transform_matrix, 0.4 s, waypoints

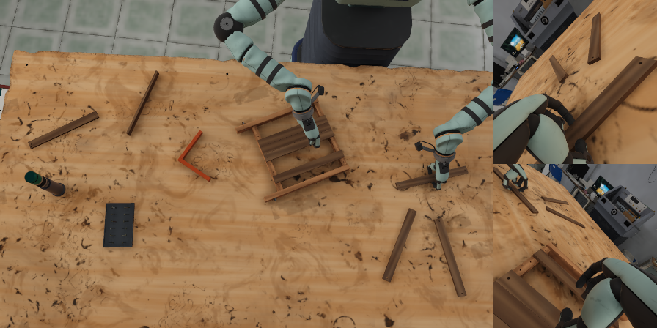R 525 -192 88, 0 9 -100, 93 37 3, 21, tips 14 16 91, 14 63 92, 5 37 62. L 626 240 -3, 0 0 -100, -96 -28 0, 13, tips 14 -22 90, 15 -57 91, 5 -37 53. Base. Camera 984 -394 1466, -25 -1 -97, -5 100 1
right matrix: -0.373 0.928 -0.004 0.525 0.924 0.372 0.094 -0.192 0.089 0.031 -0.996 0.088; gripper: 0.021; thumb: 0.014 0.016 0.091; index: 0.014 0.063 0.092; middle: 0.005 0.037 0.062
left matrix: 0.285 -0.959 0.003 0.626 -0.959 -0.285 0.000 0.240 0.001 -0.003 -1.000 -0.003; gripper: 0.013; thumb: 0.014 -0.022 0.090; index: 0.015 -0.057 0.091; middle: 0.005 -0.037 0.053
base: 0.000 0.000 0.000

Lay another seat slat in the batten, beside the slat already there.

right matrix: -0.373 0.928 -0.005 0.525 0.923 0.372 0.095 -0.191 0.090 0.031 -0.995 0.087
left matrix: 0.285 -0.959 0.002 0.621 -0.959 -0.285 -0.001 0.241 0.001 -0.001 -1.000 0.033; gripper: 0.000; thumb: 0.015 -0.032 0.087; index: 0.016 -0.048 0.087
